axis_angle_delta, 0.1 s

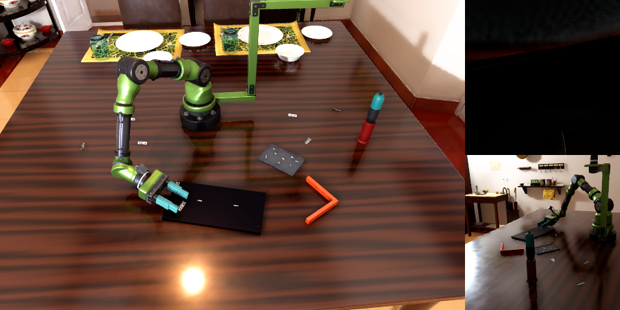R 463 -71 34, 49 83 -26, -86 51 0, 50. Camera 1111 41 865, -71 6 -70, 9 100 0

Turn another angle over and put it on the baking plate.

position: 0.0 0.1 1.1; rotation: -0.85 0.52 0.00 1.7; gripper: 5.4
